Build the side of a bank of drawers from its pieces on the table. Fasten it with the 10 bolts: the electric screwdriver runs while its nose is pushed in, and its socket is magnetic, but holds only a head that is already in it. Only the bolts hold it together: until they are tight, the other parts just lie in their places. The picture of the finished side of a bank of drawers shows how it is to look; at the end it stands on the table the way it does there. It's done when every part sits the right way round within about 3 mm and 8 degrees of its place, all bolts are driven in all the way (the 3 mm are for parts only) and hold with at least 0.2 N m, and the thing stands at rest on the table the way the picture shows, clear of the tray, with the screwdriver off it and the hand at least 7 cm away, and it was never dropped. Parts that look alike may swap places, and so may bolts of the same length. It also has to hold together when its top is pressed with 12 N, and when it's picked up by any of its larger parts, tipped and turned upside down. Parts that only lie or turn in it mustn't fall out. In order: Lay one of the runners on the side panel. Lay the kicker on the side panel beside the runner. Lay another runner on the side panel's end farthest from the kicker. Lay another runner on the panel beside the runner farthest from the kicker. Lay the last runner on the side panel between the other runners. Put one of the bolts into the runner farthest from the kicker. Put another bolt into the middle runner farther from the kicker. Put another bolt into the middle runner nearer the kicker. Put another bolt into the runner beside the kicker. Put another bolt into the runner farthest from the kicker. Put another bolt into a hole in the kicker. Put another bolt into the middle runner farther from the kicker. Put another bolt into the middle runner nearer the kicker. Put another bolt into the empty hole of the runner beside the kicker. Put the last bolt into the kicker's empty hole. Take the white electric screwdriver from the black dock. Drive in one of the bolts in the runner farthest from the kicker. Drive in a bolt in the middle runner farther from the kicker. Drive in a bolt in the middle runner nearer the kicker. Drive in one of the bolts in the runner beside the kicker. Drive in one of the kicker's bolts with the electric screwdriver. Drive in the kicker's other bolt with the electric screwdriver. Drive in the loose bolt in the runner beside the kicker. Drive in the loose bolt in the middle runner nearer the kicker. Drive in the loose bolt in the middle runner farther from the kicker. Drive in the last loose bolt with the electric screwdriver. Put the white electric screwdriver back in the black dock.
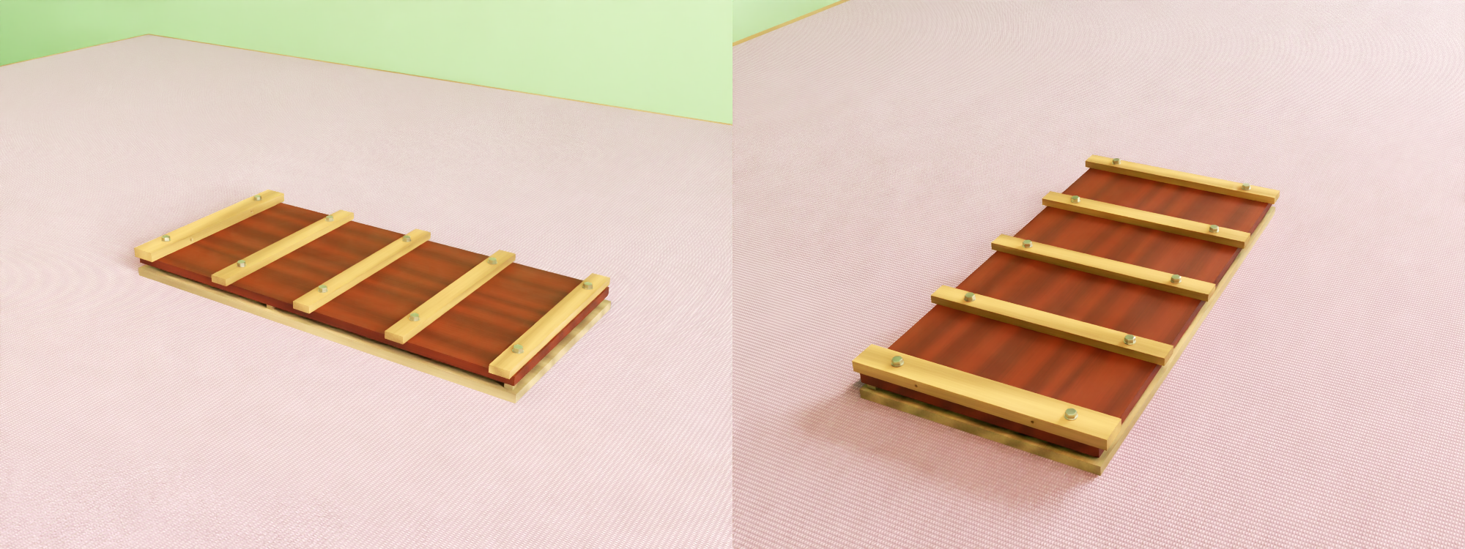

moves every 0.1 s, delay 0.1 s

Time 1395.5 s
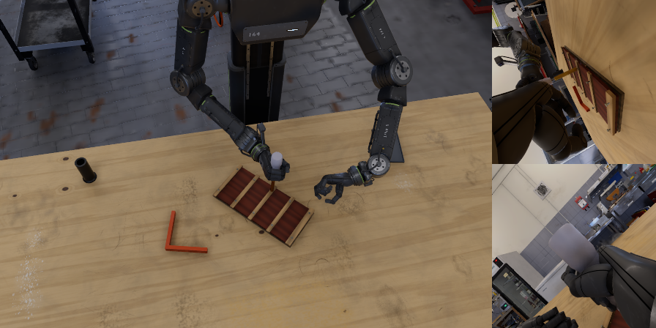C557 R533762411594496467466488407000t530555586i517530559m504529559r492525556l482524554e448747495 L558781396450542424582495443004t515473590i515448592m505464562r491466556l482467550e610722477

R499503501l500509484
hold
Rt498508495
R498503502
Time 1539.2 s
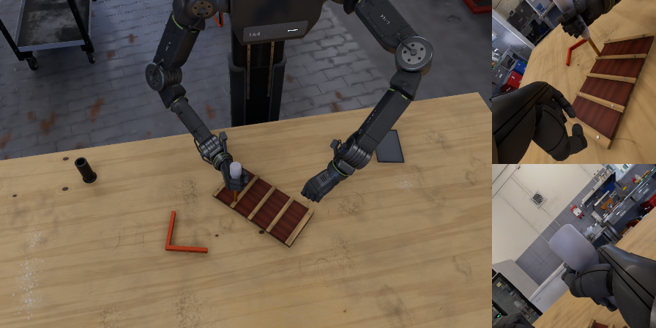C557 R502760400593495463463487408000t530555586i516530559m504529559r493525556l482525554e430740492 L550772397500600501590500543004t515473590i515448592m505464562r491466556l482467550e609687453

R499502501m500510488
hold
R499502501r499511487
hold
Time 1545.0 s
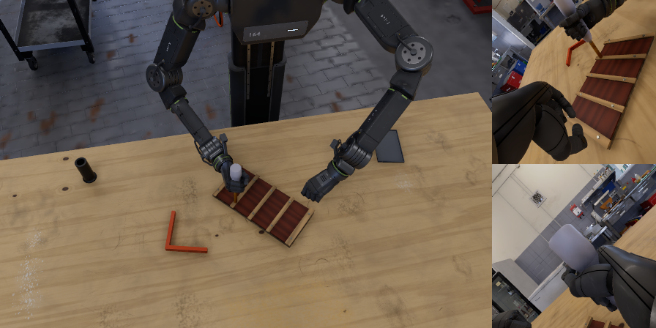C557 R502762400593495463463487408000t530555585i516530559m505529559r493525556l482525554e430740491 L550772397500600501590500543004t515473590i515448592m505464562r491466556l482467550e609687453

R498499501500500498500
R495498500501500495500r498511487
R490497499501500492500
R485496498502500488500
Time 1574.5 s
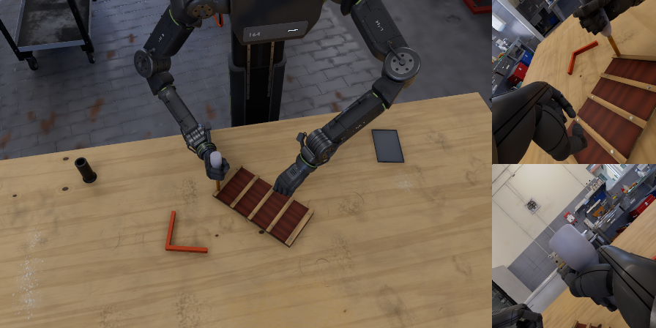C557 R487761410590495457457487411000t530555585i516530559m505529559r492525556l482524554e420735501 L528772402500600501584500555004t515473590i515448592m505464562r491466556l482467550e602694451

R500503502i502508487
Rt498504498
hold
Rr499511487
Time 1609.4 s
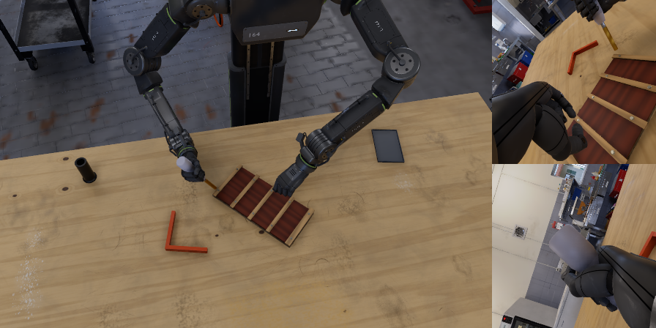C557 R467756406580459455457515411000t530555585i516530559m505529559r492525556l482524554e414729498 L528772402500600501584500555004t515473590i515448592m505464562r491466556l482467550e602694451

hold
Rr498511487
hold
hold
Rt498505498
hold
Rl500509483
Ri501509487r499511487
hold
hold
Rt498505496
hold
hold
hold
Rr499511487
hold
hold
hold
Rt498504498l500509484
hold
hold
hold
Ri502509487
hold
hold
hold
hold
hold
hold
hold
hold
hold
hold
hold
Rt499504498
hold
hold
hold
hold
Rt498504497
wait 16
Rt499504498
hold
hold
Ri501509487
hold
hold
hold
hold
hold
Rl499508484
hold
hold
hold
Rr500511486
hold
Rl500509484
hold
Rt498505497r499511487
Rl500509484
hold
hold
Rr498511487
hold
hold
hold
Rt498504497
Ri502509487
hold
hold
hold
hold
hold
Rr499511487
hold
Rt499504498
hold
hold
hold
Rt498504498
hold
hold
hold
hold
hold
hold
hold
hold
hold
hold
hold
Rl500509485
hold
Ri501509487
hold
Rr499511488
Rt499505497
hold
hold
hold
hold
hold
Rr499511487
hold
hold
hold
hold
hold
hold
hold
hold
Rt498504497
hold
hold
Rt498504498i502509487
hold
hold
hold
hold
hold
hold
Rl499508484
hold
hold
hold
Rl500509484
hold
Rt499504498
hold
hold
hold
hold
Rr498511487
hold
hold
hold
Rt498505497
hold
hold
Rr499511487
hold
Rl500509484
hold
hold
hold
hold
hold
hold
hold
hold
hold
Rr499511486
hold
hold
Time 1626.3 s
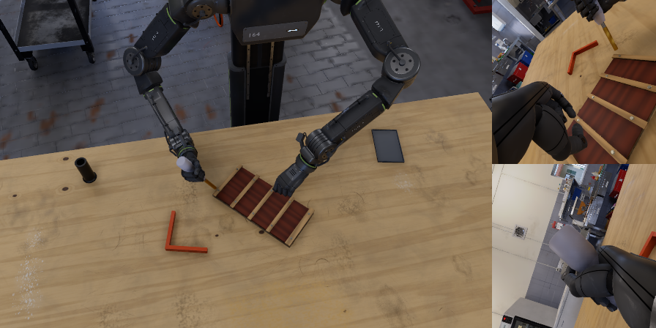C557 R467756406580459455457515411000t530555586i517530559m505529559r492525555l482524554e414729498 L528772402500600501584500555004t515473590i515448592m505464562r491466556l482467550e602694451

hold
Rt498505496i501509487
Rr499511487
hold
hold
Rt499504498
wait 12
Rt498504498
hold
hold
Ri502508487
hold
hold
R502497501500500501500
R504493500499499503500
R507488499498497506500r499511488
R510482497497494509500
R513478496496493512500
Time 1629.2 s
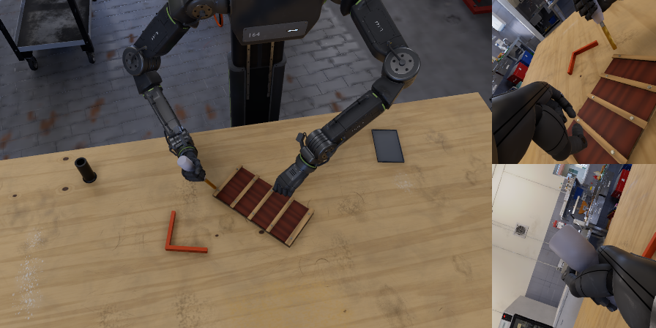C557 R468754406581461457458512410000t530555586i517530559m505529559r493525556l482525554e413729497 L528772402500600501584500555004t515473590i515448592m505464562r491466556l482467550e602694451

R515473495495491514500
R516470495495491515500
R517469494495490516500
R517469494495491516500
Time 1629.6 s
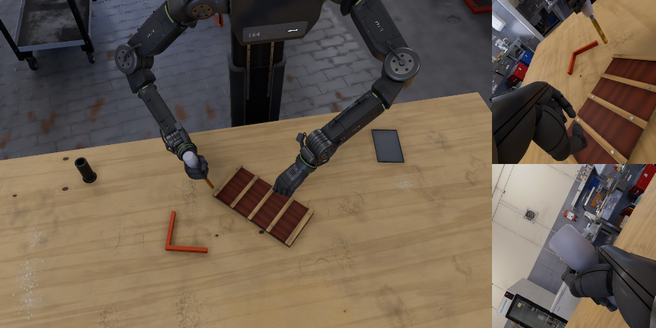C557 R474746404590473467466502406000t530555586i517530559m505529559r493526556l482525554e408724494 L528772402500600501584500555004t515473590i515448592m505464562r491466556l482467550e602694451

R516471494495491515500
R514475495496492513500t499504498
R511480497497494511500
R508485498498496508500r499511487
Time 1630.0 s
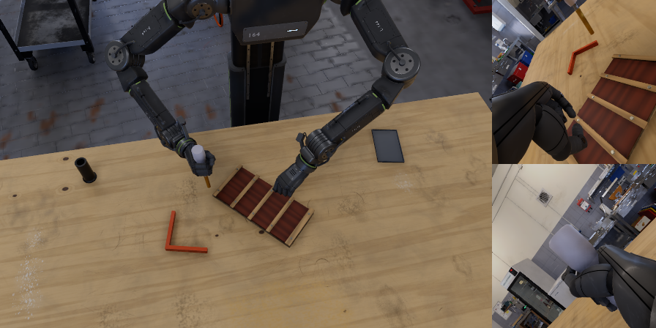C557 R479736402597488479477491403000t530555586i517530559m505529559r493526556l482525554e404717488 L528772402500600501584500555004t515473590i515448592m505464562r491466556l482467550e602694451

hold
R502496501499499502500
hold
Rt498505497
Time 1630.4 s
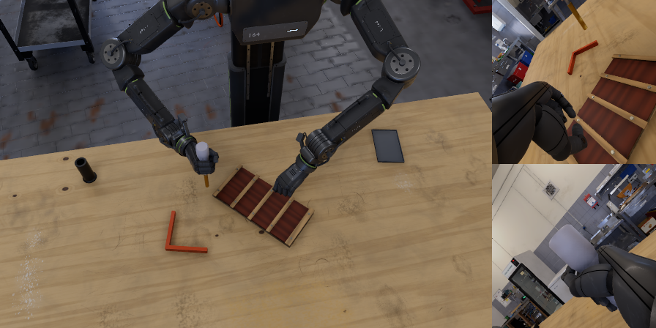C557 R481733401598494482482488402000t530555586i517530559m505529559r493525556l482525554e402714486 L528772402500600501584500555004t515473590i515448592m505464562r491466556l482467550e602694451

hold
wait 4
B500495496
B499485489
B497474482
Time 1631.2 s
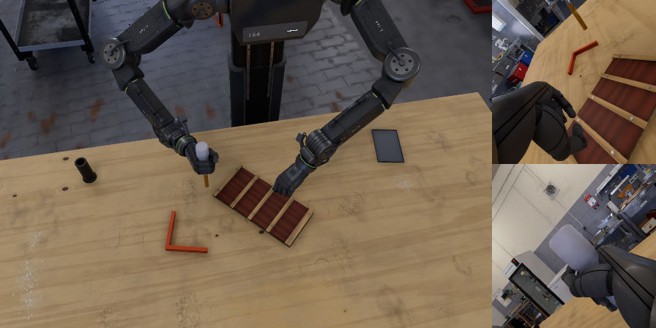C557 R481733401598494482481487403000t530555586i517530559m505529559r493525556l482525554e401714487 L528772401500600501584500554004t515473590i515448592m505464562r491466556l482467550e601694451

R495499501r498511487 B496464475
B495456468
B494449463
Rt498505496 B493444460
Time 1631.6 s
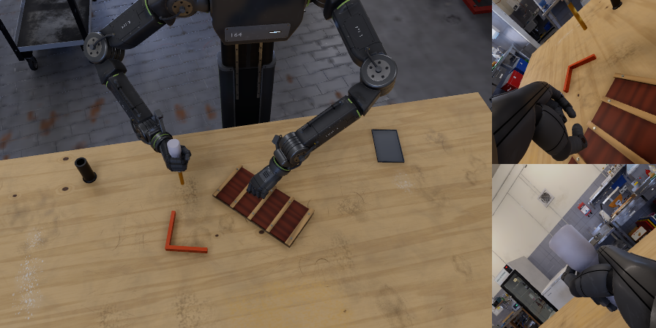C557 R457733403597494475474487404000t530555586i517530559m505529559r492525556l482525554e384714494 L504772400500600501588500548004t515473590i515448592m505464562r491466556l482467550e582694444

Ri501509487 B493441458
Rr499511487 B493440457
B493442457
B493445460
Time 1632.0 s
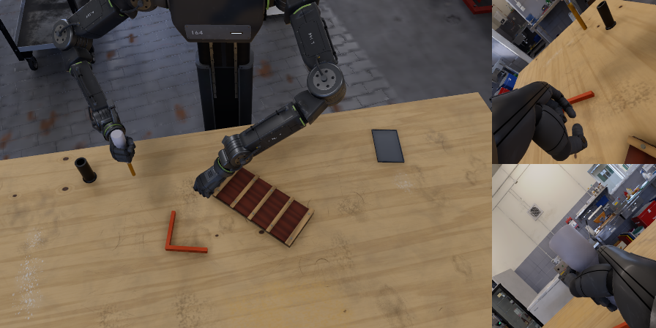C557 R417733410593494463463488408000t530555585i516530559m505529559r492525556l482525554e357714509 L464772401500600501593500537004t515473590i515448592m505464562r491466556l482467550e546694435

Rt499504498 B494450464
B495457469
B496466475
B497476483
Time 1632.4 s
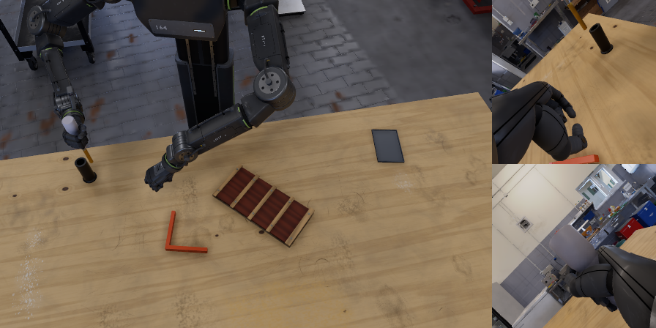C557 R383733420588494453453488413000t530555585i516530559m505529559r492525556l482525554e334714526 L428772407501600500596499527004t515473590i515448592m505464562r491466556l482467550e515694432

B499486490
hold
hold
hold
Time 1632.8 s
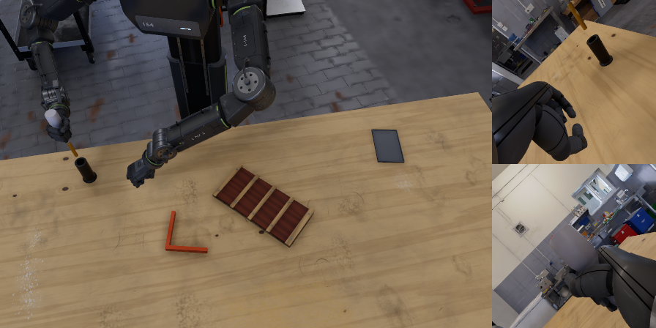C557 R373733425587494450450488414000t530555585i516530559m505529559r492525556l482525554e328715531 L417772409500600500597499523004t515473590i515448592m505464562r491466556l482467550e505694431

hold
hold
hold
hold
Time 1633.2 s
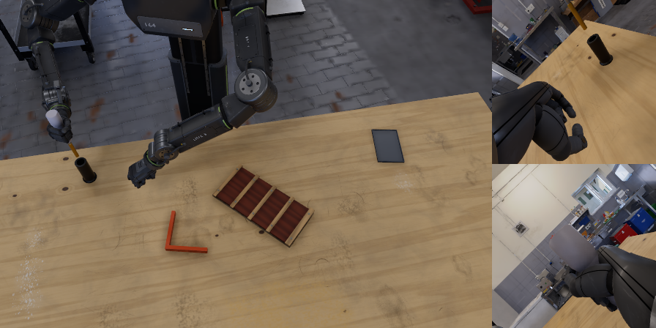C557 R373733424587494450450487414000t530555585i516530559m505529559r492525556l482525554e328714531 L418772409500600501597500523004t515473590i515448592m505464562r491466556l482467550e504694431

hold
Rr499511487
hold
Rt498504498
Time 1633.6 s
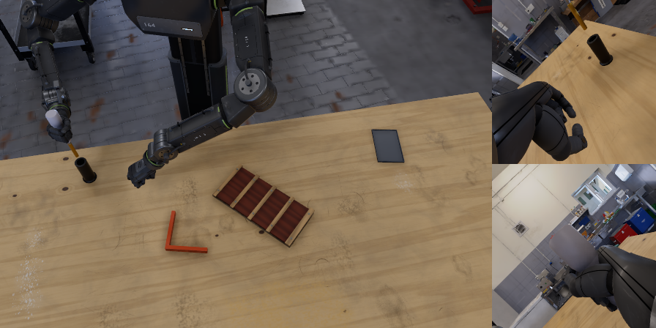C557 R373733424587494450450488414000t530555585i516530559m505529559r492525556l482525554e328714531 L418772409500600501597500523004t515473590i515448592m505464562r491466556l482467550e504694431

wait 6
Ri502508487
hold
hold
hold
hold
hold
Rt499504498
hold
hold
hold
hold
hold
R501500501
R501504501t498505497
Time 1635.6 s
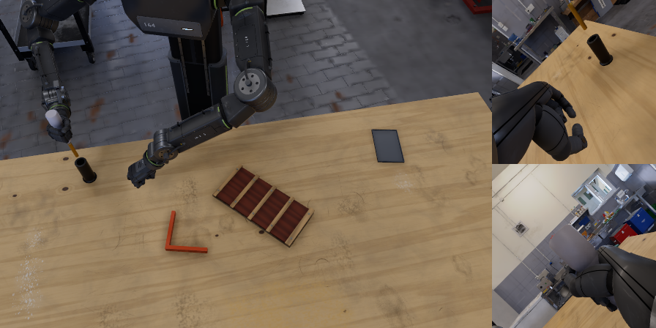C557 R373733424587494450450488414000t530555586i517530559m505529559r493525556l482525554e328714531 L418772409500600501597500523004t515473590i515448592m505464562r491466556l482467550e504694431

R501509501
R501516501
R502523502
R501529502
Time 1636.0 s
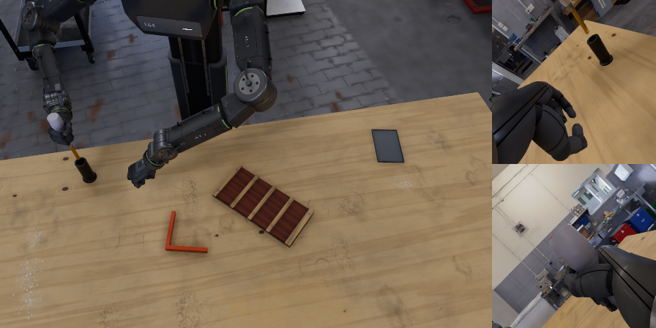C557 R373737424587494450450487414000t530555586i517530559m505529559r493525556l482525554e328716531 L418772409500600501597500523004t515473590i515448592m505464562r491466556l482467550e504694431

R502532501
R502535500
R502535500
R501533501
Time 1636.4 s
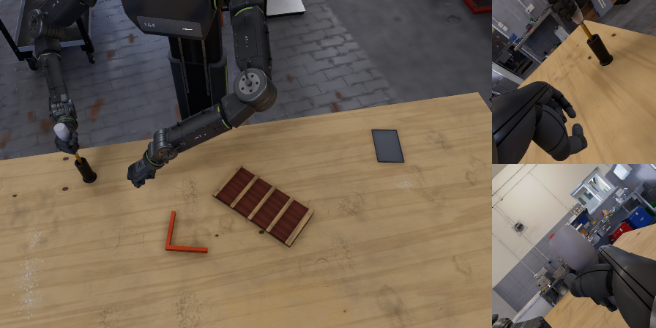C557 R373750424587493450450487414000t530555586i517530559m505529559r493525556l482524554e331720528 L418772409500600500597500523004t515473590i515448592m505464562r491466556l482467550e504694431

R500529502t498505496
R500524502
R500519501
R502514501
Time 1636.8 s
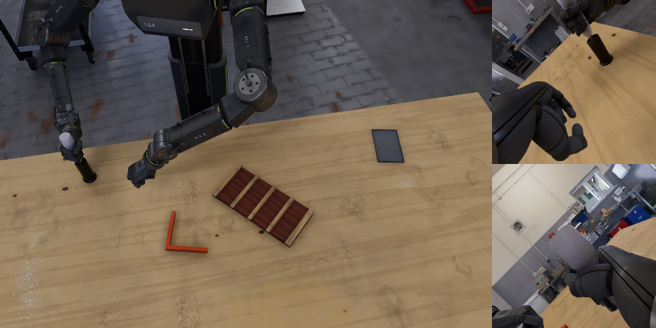C557 R373760424587493451450487414000t530555585i517530559m505529559r493525556l482524554e335725525 L418772409500600500597500523004t515473590i515448592m505464562r491466556l482467550e504694431

R501510500i501509487
R501507501t499504498
R501504501
R501502501
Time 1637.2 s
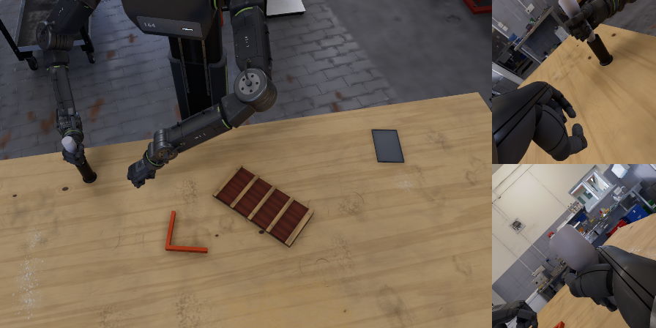C557 R373764424587494450450487414000t530555585i516530559m505529559r493525556l482524554e337727523 L418772409500600501597500523004t515473590i515448592m505464562r491466556l482467550e504694431

hold
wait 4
Rt498504498
hold
Rt499499502i501502499m500504496r499505494l499505494
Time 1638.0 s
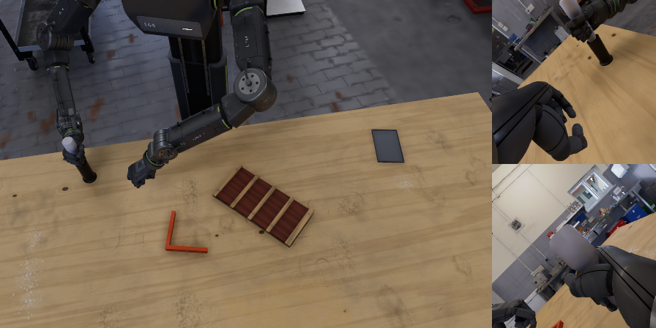C557 R373765424586494450450488414000t530555585i516530559m505529559r493525556l482524554e338727523 L418772409500600501597500523004t515473590i515448592m505464562r491466556l482467550e504694431

Rt499490509i500500515m500503505r500502500l500505495
Rt495472518i501515538m500513529r499505518l500501504
R502499500t491452517i503544544m499538542r498523539l498512526
Rt486452509i503553529m499555536r497555542l495541535
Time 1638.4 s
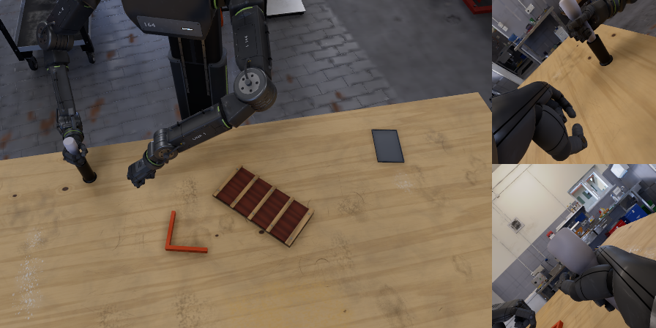C557 R373765425586494450450488414000t528536600i517535588m504535579r492527568l481525559e337727523 L418772409500600500597500523004t515473590i515448592m505464562r491466556l482467550e504694431

Rt489464500i500540507m499541516r498553526l494558523
Rt491480497i499518498l497545505
Rt495490497i499509497m500511499r500513499l499524494
Rm500508500r500510498l502509495
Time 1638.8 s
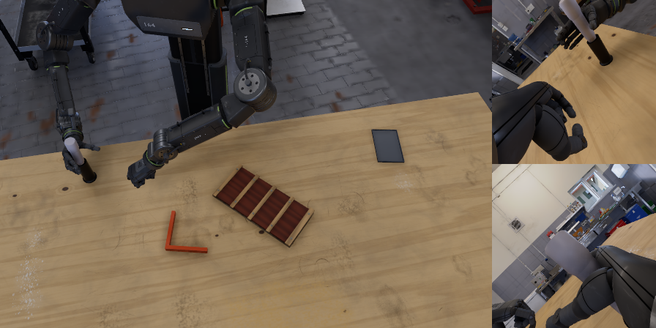C557 R372765424587495450450487414079t514492604i518586605m503582605r489582604l475581589e337727523 L418772409500600501597500523004t515473590i515448592m505464562r491466556l482467550e504694431

hold
hold
R501499501r500501500
R497500504
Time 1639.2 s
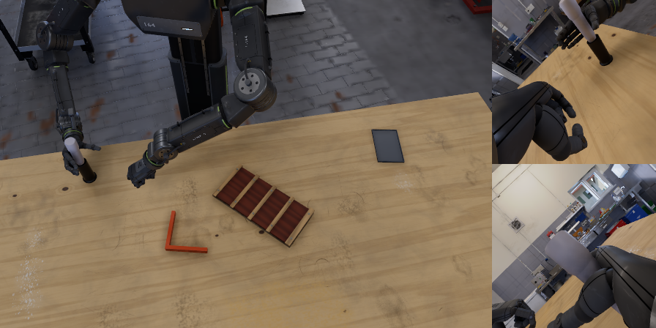C557 R372765424587495450450487414081t513490603i518586605m503590605r489590602l477585587e337727523 L418772409500600501597500523004t515473590i515448592m505464562r491466556l482467550e504694431

R490501508
R482501513
R474501516
R469501518
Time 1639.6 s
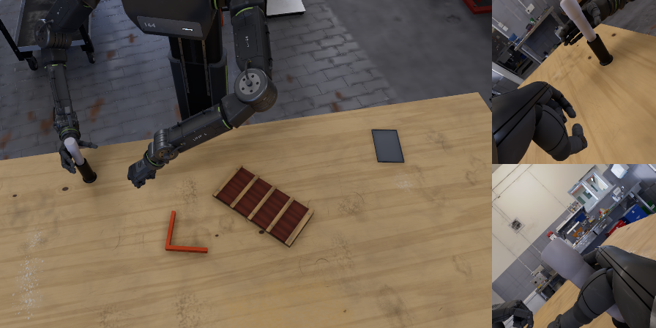C557 R368765427587494450450487414081t512490603i518586605m503590605r489590602l477585587e336726524 L418772409500600501597500523004t515473590i515448592m505464562r491466556l482467550e504694431

R467502519i500503499
R468502519
R472502517
R478501514
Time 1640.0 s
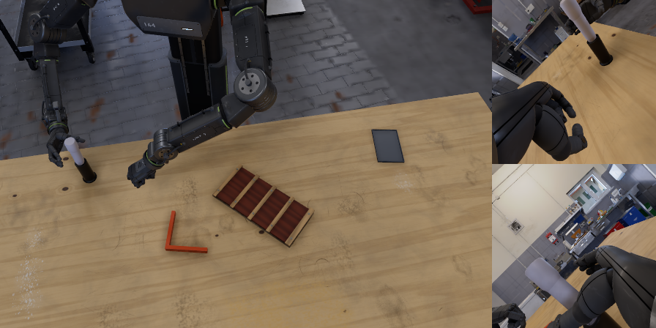C557 R356766434587494450450487414081t513490603i518587605m503590605r489590602l477586587e332722526 L418772409500600501597500523004t515473590i515448592m505464562r491466556l482467550e504694431

R485500511
R492499507
hold
hold
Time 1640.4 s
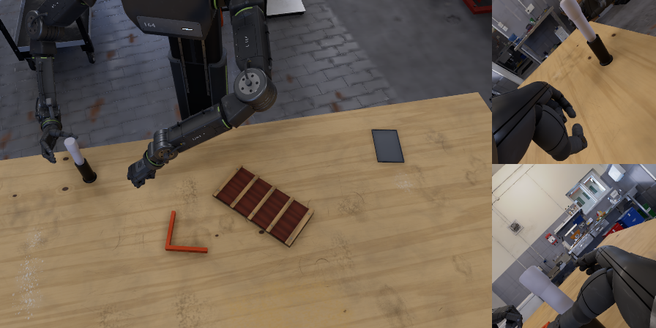C557 R350767437587494450450487414081t512490603i518588605m503590605r489590602l477586587e331720527 L418772409500600501597500523004t515473590i515448592m505464562r491466556l482467550e504694431

hold
hold
hold
hold
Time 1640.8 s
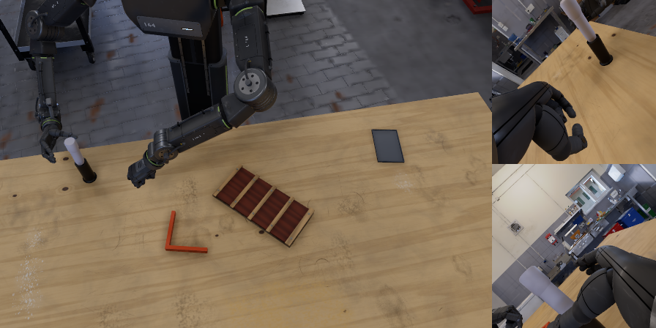C557 R350767437587494450450487414081t512490603i518588605m503590605r489590602l477586587e331720527 L418772409500600501597500523004t515473590i515448592m505464562r491466556l482467550e504694431

hold
hold
hold
hold
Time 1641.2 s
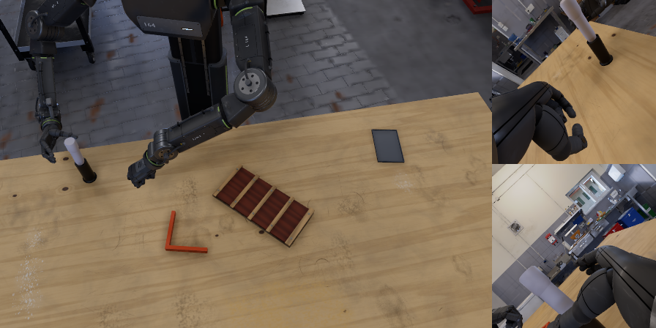C557 R350767437587494450450487414081t512490603i518588605m503590605r489590602l477587586e331720527 L418772409500600501597500523004t515473590i515448592m505464562r491466556l482467550e504694431

done
